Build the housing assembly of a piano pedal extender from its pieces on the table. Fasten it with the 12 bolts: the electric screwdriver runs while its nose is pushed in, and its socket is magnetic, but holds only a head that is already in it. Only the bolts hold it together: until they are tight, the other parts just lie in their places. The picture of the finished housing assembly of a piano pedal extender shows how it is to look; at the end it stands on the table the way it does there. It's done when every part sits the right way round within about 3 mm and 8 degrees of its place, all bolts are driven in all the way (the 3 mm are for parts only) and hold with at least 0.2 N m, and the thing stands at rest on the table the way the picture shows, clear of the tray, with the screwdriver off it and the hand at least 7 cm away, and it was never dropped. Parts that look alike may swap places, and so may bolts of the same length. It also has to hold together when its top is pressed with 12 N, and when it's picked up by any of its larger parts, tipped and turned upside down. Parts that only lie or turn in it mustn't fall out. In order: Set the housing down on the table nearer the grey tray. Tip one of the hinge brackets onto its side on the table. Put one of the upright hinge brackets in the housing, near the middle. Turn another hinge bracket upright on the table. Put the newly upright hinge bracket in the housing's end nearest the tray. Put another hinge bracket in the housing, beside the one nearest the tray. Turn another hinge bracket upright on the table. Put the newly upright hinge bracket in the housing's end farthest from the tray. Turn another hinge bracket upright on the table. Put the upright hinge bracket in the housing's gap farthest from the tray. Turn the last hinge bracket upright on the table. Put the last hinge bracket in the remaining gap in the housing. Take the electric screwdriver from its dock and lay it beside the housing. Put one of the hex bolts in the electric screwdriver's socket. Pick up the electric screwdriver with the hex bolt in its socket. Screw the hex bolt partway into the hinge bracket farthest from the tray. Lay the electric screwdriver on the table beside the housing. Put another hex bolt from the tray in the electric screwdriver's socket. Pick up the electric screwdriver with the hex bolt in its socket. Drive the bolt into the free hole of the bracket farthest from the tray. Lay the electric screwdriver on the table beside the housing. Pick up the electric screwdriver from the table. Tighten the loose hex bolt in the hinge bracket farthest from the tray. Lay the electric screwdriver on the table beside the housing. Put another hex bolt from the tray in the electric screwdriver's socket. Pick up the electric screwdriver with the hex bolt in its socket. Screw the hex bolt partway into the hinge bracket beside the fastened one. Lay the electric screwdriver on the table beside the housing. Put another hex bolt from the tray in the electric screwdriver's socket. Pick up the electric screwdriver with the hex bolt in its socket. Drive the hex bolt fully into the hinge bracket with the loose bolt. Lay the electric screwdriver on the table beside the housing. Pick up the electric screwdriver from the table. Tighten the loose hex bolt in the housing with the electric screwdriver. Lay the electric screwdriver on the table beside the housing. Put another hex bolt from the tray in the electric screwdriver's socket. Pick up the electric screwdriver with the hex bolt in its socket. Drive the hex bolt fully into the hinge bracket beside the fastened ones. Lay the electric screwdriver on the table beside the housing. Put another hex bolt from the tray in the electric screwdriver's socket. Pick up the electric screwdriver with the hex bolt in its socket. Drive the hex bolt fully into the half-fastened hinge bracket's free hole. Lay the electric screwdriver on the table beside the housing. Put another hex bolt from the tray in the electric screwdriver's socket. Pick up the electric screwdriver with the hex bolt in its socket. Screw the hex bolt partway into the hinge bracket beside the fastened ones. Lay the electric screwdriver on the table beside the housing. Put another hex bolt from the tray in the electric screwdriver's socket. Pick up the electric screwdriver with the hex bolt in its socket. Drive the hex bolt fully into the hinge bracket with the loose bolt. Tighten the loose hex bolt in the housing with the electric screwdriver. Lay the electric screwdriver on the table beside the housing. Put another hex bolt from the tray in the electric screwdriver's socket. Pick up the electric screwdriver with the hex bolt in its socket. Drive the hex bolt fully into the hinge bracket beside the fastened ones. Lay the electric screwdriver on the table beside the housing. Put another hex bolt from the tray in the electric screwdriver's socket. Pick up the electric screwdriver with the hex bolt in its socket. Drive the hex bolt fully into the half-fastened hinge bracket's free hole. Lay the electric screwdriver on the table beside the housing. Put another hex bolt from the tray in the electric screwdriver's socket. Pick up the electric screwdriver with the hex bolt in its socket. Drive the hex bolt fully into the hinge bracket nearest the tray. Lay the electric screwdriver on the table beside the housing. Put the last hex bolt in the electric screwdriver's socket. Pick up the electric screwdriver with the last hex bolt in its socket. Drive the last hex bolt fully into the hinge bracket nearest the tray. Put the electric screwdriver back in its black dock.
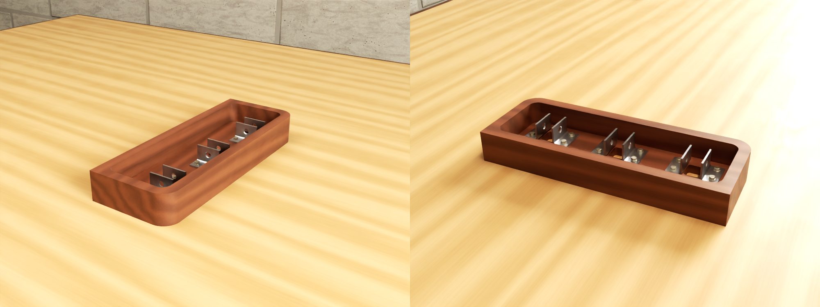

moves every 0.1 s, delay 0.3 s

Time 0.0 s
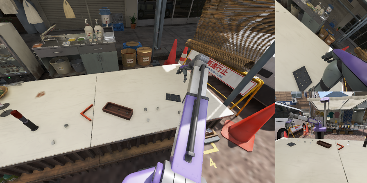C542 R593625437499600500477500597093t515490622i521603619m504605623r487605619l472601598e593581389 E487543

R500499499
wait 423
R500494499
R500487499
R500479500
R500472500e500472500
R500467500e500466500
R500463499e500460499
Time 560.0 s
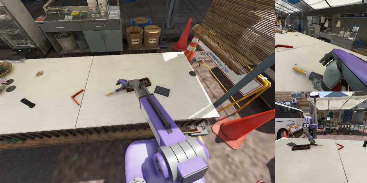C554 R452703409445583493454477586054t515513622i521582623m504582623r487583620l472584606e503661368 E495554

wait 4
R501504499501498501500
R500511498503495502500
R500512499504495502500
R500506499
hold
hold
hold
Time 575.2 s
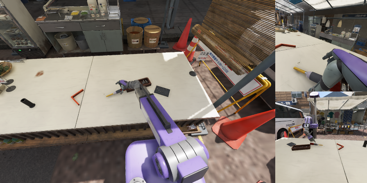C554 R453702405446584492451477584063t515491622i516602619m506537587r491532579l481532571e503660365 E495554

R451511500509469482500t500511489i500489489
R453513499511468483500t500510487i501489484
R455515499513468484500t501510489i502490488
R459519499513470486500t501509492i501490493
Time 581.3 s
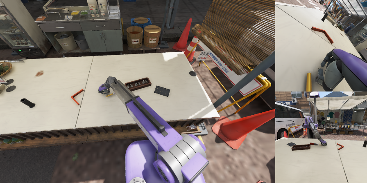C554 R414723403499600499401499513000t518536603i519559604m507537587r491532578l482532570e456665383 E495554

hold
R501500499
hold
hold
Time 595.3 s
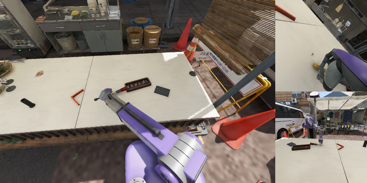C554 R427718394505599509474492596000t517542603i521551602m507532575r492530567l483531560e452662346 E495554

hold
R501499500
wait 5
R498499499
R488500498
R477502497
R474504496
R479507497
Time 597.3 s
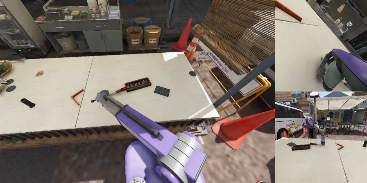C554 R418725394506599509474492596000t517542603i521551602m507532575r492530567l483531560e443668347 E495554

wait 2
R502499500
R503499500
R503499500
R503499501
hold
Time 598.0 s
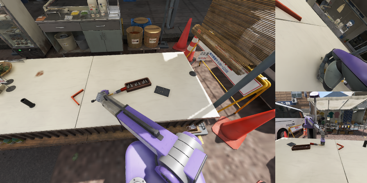C554 R418725394505599509474492596000t517542603i521551602m507532575r492530567l483531560e444668348 E495554

R502499501500498500500
R501499500500496500500
R501499500500494500500
R501499500501493500500
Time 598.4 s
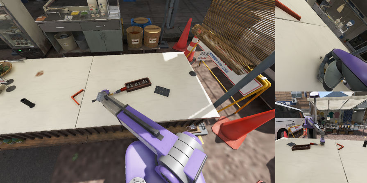C554 R419725395505599509473492596000t517542603i521551602m507532575r492530567l483531560e445668348 E495554

R502499499502492500500
R502499499503494500500
R502499499503496499500
R501499500503499498500
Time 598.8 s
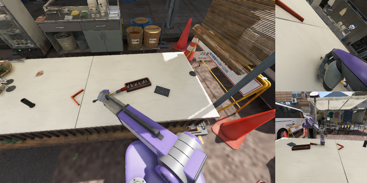C554 R419725395505599511466492594000t517542603i521551602m507532575r492530567l483531560e446668348 E495554

R501499500502500496500
R501499500498502494500
R501499500493503492500
R500499500489504491500
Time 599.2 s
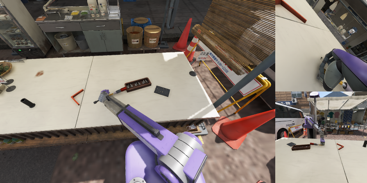C554 R420725395506599515461489592000t517542603i521551602m507532575r492530567l483531560e448669347 E495554

R500499501487504491500
R500498501486503492500
R501498501486503493500
R501498501486504494500
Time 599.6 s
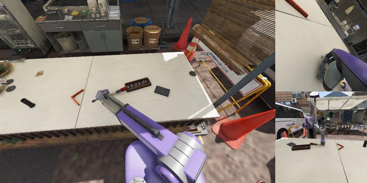C554 R420725395517598505464502593000t518542603i521551602m507532575r492530567l483531560e443667350 E495554

R501499501486504494500
R501499501486504495500
R501498501487503495500
R501498501490503496500
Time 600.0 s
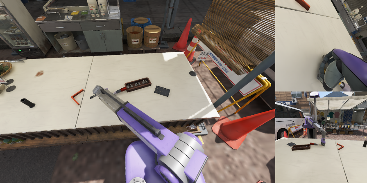C554 R420725394525596486470522593000t517542603i521551602m507532575r492530567l483531560e437663358 E495554

R501499500494502498500
R501499500501500503500t500501500i500500499m500501502r500500501l501500502
R501499499509498509500i500501500m500502507r499500504l500501504
R501498498512498512500t500497501i499506502m500503510r499500506l500501505
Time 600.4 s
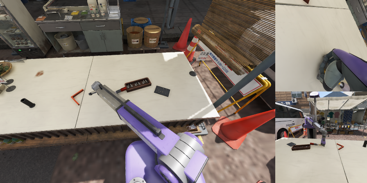C554 R420725394530591471475537589000t518542603i521551602m507532575r492530567l483531560e433661367 E495554

R501498497511499512500t500493501i499509503m500503510r500500506l500500507
R501499498508499511500t500491501i498508502r500500505l500500506
R501499498507499510500t500494500r500501503
R501499498509498510500t500498500i499503501r500501502
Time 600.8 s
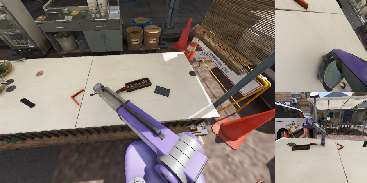C554 R420725394521596480470526592000t518541603i520554602m507535582r491530572l483531563e437662363 E495554

R501499498512497511500l500501502
R501500498510497509500t500501500r500501501
R501499499l500501502
hold
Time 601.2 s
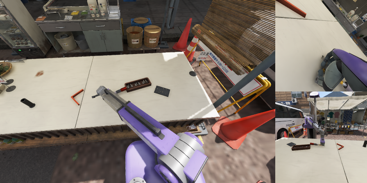C554 R420725394508599491466511593000t518534604i519560604m507536587r492530577l482531568e444663357 E495554

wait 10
R501497499
R501494499
R502489500501500501500
R505484501501500502500
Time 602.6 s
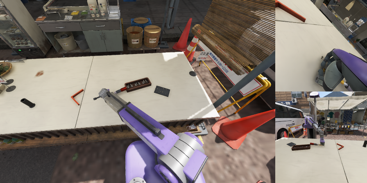C554 R419725394502600498464503593000t518535604i519561604m507536587r492531578l482532570e448665353 E495554

R510478501501500502500
R516474502
R521474503
R525476505
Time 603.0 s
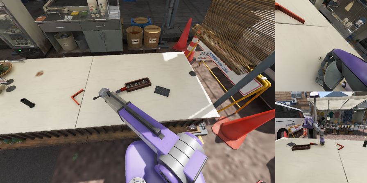C554 R420722394501600499464502593000t518535604i519561604m507536587r492531578l482532570e449663353 E495554

R524481505
R520487505
R512492503
hold
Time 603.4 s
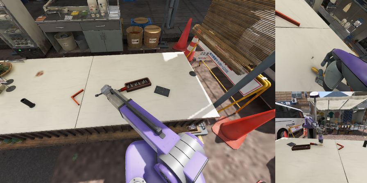C554 R427712396500600499464501593000t518535604i519561604m507536587r492531578l482532570e456655353 E495554

hold
hold
hold
hold
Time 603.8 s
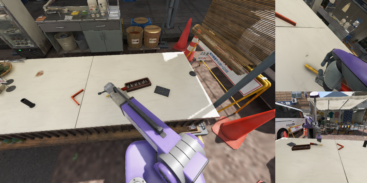C554 R432709397500600499464501593000t518535604i519561604m507536587r492531578l482532570e461652354 E495554

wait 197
R501499500500499500500t500501500i500499500
R497499501500494500500t500502499i500498499m500500499r500500499
R492500503500488501500t500504498i500496498m500498496r500499496l501500497
R488501505500480501500t500500501i500499500m499500500r499500500l500501501
R487503507500473501500t500499501i500501501
R486505507500468500500r500500501
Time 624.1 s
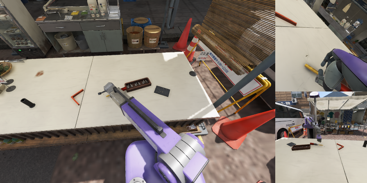C554 R432709397501600499462501592000t518536604i519560604m507536587r492531578l482532570e461652354 E495554

R486507507500466501500m500501501
R486508506500465501500l500500501
R487508506500464501500
R487508505500464501500
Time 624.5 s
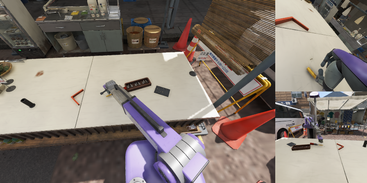C554 R426710400501600499435501576000t518536604i519560604m506536586r491531579l482532570e462653362 E495554

R488508505500464501500
R489509505499464501500
R489509506499464501500
R489509506499467501500
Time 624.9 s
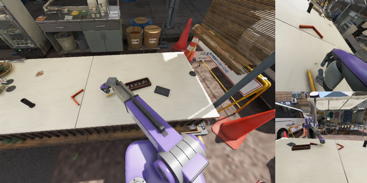C554 R421714402500600500408501538000t518536604i519560604m506536587r491531578l482532571e461657374 E495554

R489509506499470500500
R490509505499476500500
R491509505500482500500
R494506504500490500500
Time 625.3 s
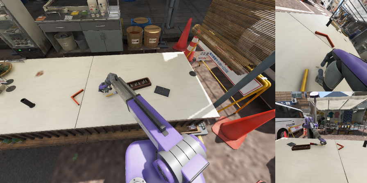C554 R416717404499600500400499493000t518536604i519560604m506537587r491531578l482532571e457661389 E495554

R498502501500496500500
R500499500
hold
hold
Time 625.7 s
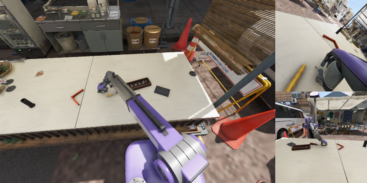C554 R412721406500600499405499468000t518536604i519560604m506537587r491531578l482532571e451664398 E495554

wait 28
R501499497
R502501493
R503502490500501500500
R503503489
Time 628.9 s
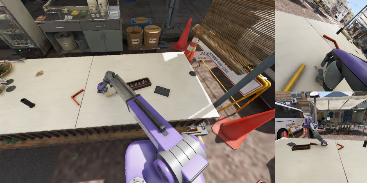C554 R412721406500600499405499468000t518536604i519560604m506537587r491531578l482532571e450664398 E495554

R502504491
R501505495
R501505498
R501505499
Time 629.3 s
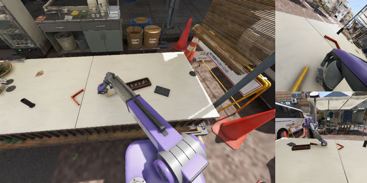C554 R413722403500600499405499468000t518536604i519560604m506537587r491531578l482532571e451665395 E495554

hold
R501501500
R501499500
hold
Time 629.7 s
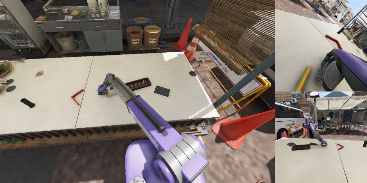C554 R413725402500600499405499468000t518536604i519560604m506537587r491531578l482532571e451667394 E495554

hold
hold
hold
hold
hold
Ri499500500
R501500499
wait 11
R501499500
R501498500
hold
R500498500
R499499500
R499500499
R500501499t500501499i500499499
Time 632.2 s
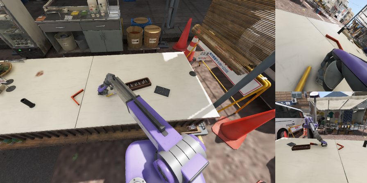C554 R413725402500600499405499468000t518536604i519560604m506537587r491531578l482532571e451668394 E495554

Rt500504498i500497498m500499498r500500498l501500499
Rt500506497i501495497m500498496r500499496l502499496
Rt501506497i501494497m500498496
Rt501505498m500498496r500499496l502499496
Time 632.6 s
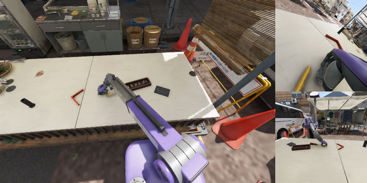C554 R412725402500600499405499468000t518536604i519559603m506536587r491531578l482532571e451668394 E495554

Ri500497499m500498496r500499496l502499496
R501499500t500503500i500497500m501499496r500499496l501499496
Rt500503499m501499496r500499496l501499496
R501500499t500504499i501496499m500499496r500499496l501499496
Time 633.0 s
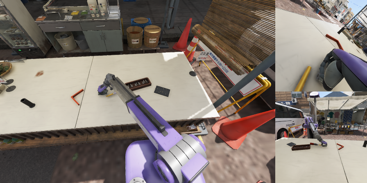C554 R412726402500600499405499468000t518542601i520554601m506534582r492530574l483531566e451668394 E495554

Rt500505498i501496498m500499496r500499496
Rm500499496r500499496l500500498
Rm500499496r500499496
Rm500500496r500500496l500501499
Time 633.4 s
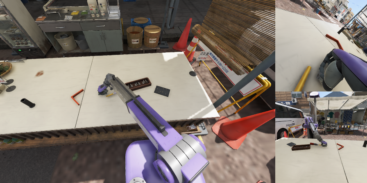C554 R412726402500600499405499468000t518542602i520554602m507533577r492529570l484530561e451668395 E495554

Rl500501499
R501499500m500501498r500500497
R500496500t500503498i500497498m500500498r500500497l500501499
R500492500t500503499
R500488502i500498499r500501498
R501487505t500502499m500500501l501500501
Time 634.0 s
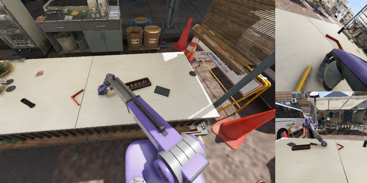C554 R412726402500600499405499468000t518543602i520554602m507532571r492528566l483530557e451668395 E495554

R501489508m500500502l501500502
R501492509r499501500l501500503
R501495506m500501502
Rm500501502r499500500
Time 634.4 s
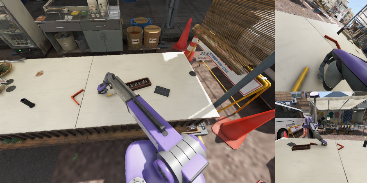C554 R412722403500600499405499468000t518543603i520554602m507532570r492529564l483531556e451665395 E495554

Rl500500502
Rm500500502
Rr500500499l501500502
Rl501500502
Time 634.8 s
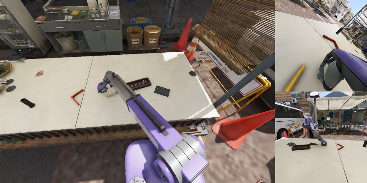C554 R412721406500600499405499468000t518543603i520554602m507533573r492529566l483531558e451664398 E495554

R501498499500502500500r500501500
R502497496500508501500
R502497492500516502500r500500499
R503497489501525502500r500500499
R504497489502530502500
R504497489502535502500
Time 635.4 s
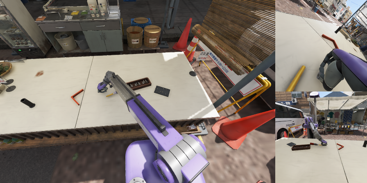C554 R412720405499600499403499474000t518543603i520554602m507533574r492530567l483531559e451664397 E495554

R504498488503537502500
R503498488503537501500
R504498488503537501500
R503499488503538501500
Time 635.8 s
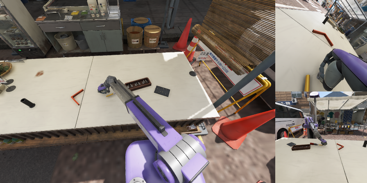C554 R413720402497600501401497515000t518543603i520554602m507533574r492530567l483531560e456663383 E495554

R503500488504538500500
R501501488504538500500
R501501488504536500500
R501501489503534500500
